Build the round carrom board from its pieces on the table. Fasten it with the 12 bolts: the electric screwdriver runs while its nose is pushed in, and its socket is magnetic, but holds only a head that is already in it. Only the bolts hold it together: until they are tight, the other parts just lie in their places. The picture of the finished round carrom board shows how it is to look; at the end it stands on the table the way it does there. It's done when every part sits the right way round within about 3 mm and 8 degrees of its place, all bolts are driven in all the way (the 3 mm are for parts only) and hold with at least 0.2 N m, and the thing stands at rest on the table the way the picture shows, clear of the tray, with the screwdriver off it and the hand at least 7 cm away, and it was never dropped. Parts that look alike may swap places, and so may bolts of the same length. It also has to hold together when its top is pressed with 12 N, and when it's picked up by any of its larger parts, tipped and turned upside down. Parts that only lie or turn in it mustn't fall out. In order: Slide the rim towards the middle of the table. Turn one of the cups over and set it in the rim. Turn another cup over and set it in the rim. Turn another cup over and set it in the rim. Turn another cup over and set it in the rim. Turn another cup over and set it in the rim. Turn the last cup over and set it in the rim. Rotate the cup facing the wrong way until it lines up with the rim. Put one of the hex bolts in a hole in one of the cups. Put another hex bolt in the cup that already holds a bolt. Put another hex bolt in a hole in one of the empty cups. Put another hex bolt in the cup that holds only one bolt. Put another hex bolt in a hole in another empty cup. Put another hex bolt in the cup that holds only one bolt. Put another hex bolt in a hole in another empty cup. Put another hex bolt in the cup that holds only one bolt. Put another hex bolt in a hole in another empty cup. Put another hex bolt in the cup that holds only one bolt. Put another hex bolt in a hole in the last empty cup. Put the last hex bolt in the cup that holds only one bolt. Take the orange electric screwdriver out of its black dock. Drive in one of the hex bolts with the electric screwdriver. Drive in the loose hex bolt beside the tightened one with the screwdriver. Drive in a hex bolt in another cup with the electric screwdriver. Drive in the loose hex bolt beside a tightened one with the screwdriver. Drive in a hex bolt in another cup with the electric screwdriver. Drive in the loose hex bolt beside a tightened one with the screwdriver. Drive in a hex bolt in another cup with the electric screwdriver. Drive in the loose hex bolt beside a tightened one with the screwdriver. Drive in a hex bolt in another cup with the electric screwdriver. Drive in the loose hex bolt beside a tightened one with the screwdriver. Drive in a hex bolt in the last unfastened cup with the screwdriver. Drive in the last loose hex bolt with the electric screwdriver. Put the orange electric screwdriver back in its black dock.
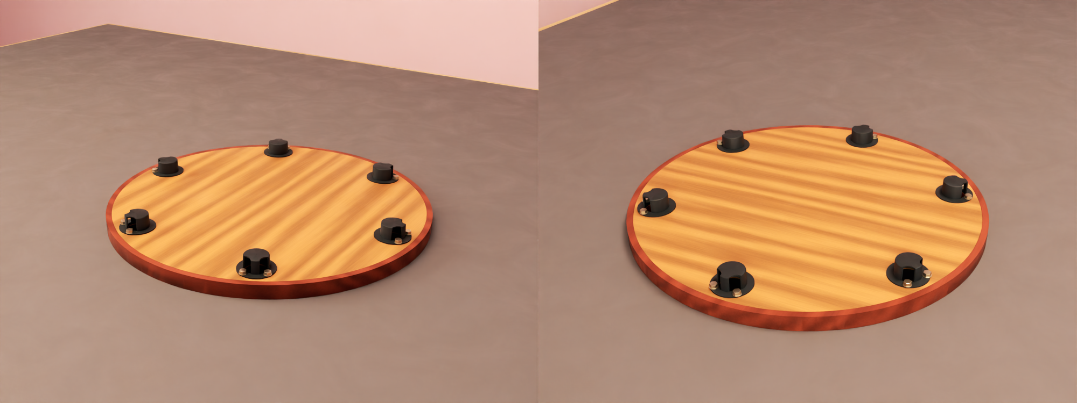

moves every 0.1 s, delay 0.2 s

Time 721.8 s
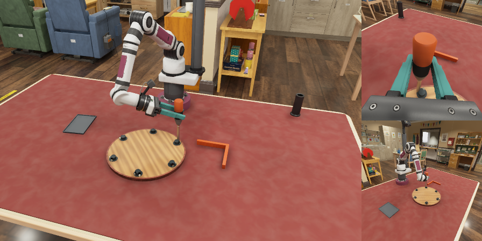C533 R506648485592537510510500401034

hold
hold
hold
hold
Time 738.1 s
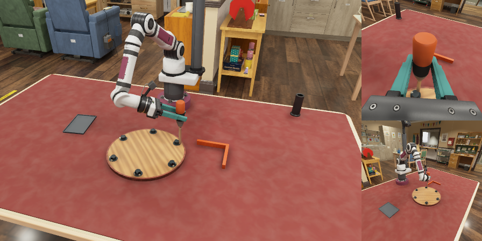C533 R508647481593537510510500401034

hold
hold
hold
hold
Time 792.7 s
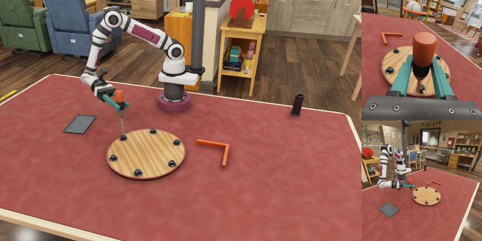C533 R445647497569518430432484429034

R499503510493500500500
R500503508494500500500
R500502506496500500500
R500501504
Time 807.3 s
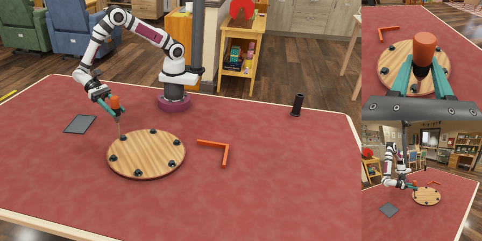C533 R443648485569536438433502426034

R493502492507500495500
R493503491507500495500
R493503490507501495500
R492504490507501495500
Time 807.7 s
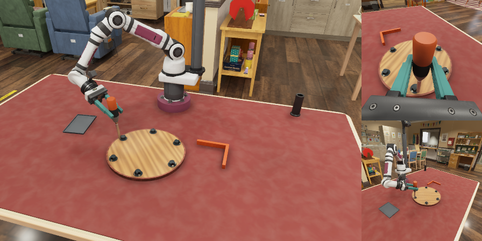C533 R441648482572537442434512426034

R492504490507501494500
R492504490507501495500
R493504491507501495500
R493505491506501495500
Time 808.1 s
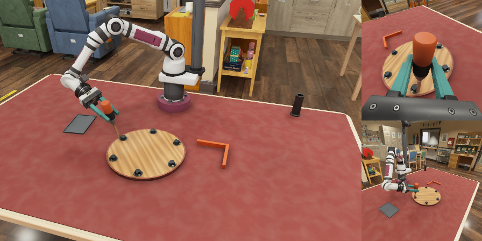C533 R438649479576536446436527428034

R494504493505501496500
R496503494503501498500
R498501497501501499500
R499499498
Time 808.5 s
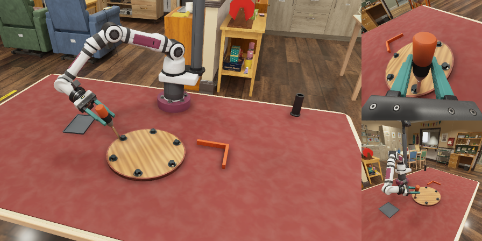C533 R435650476579535449438539432034

R499498499
R500497499
R500495500
R499494500
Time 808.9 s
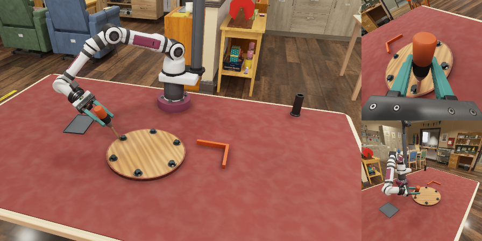C533 R435650475578535449438539432034

R499492500
R500490499499500501500
R502485495497502503500
R503482490495505505500
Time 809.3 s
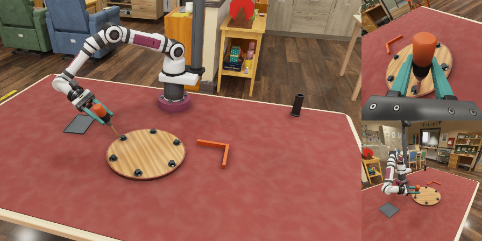C533 R435647475578535448438539432034

R506485483493507507500
R508491477491509510500
R509494475489511512500
R510495474489512512500
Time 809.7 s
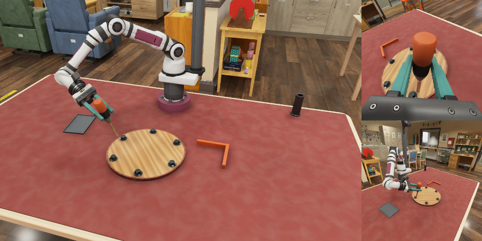C533 R436641469571537440430528434034

R509497476490511511500
R508501479492509509500
R505508486494506506500
R502512493497503503500
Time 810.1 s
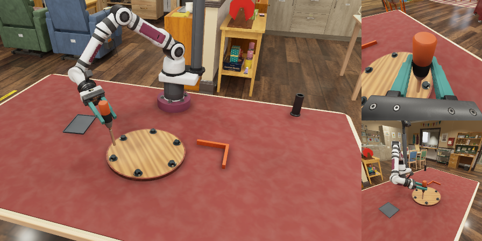C533 R440640459554538424417506444034

R500509497
R500503499
hold
hold
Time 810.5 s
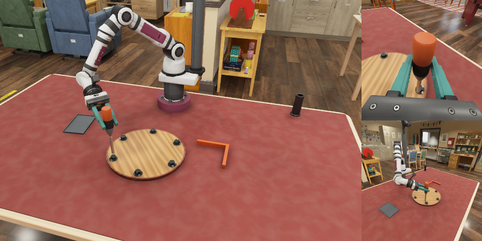C533 R441643456549537421415500447034

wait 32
R498500499
R495500498
R494500497
R495500497
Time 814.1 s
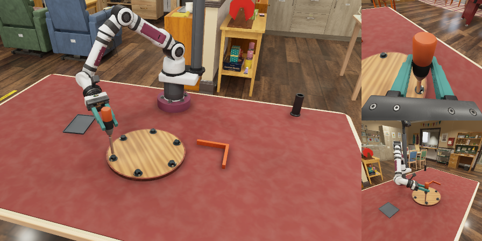C533 R440644456549537421415500447034

R496500497
R495501497
R495501497
R497502499
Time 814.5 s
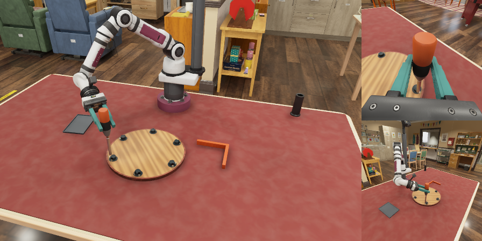C533 R438644454549537421415500447034

R500502500
R501502500
hold
R501501500
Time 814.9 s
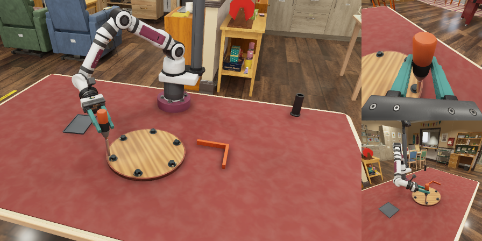C533 R437645454549537421415500447034

hold
R501500499
R500500499
R500501500
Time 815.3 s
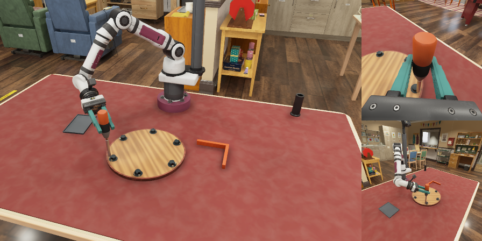C533 R438645454549537421415500447034

R500502500
R501502501
R501502501
R501503501
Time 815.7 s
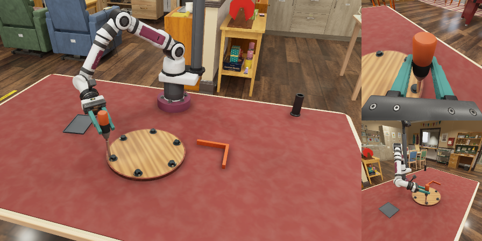C533 R438646454549537421415500447034

R500503500
hold
R500503500
hold
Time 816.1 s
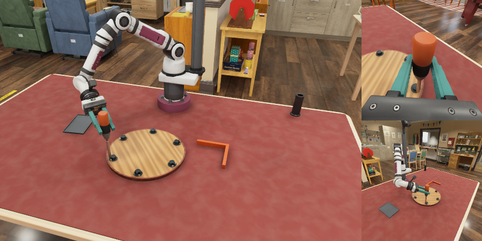C533 R438647454549537421415500447034

R500504500
hold
R500503500500500501500
R500503500
